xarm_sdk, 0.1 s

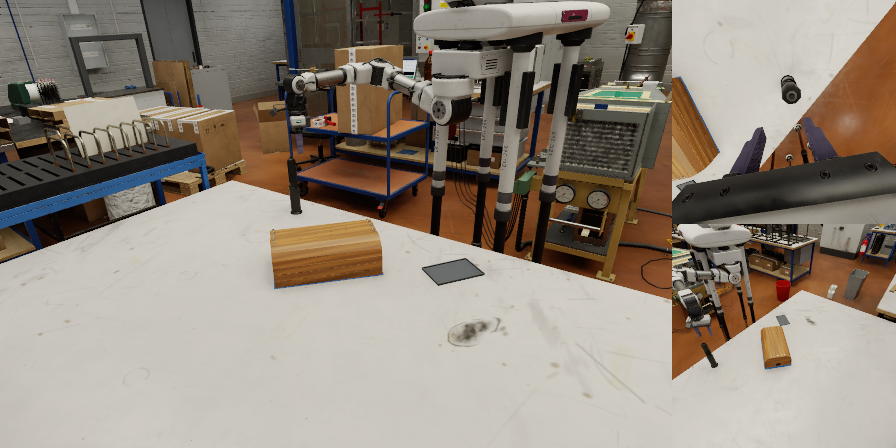R 635 -353 262, 2 0 -100, -40 -92 0, 52. Base. Camera 1323 1010 661, -47 -77 -42, -84 54 -5
arm.set_servo_cartesian([635.0, -353.0, 261.9, -179.9, -0.9, -23.7])
arm.set_gripper_position(403)
base.move(0.0, 0.0, 0.0)

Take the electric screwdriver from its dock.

arm.set_servo_cartesian([633.7, -357.6, 259.0, -180.1, -0.4, -23.7])
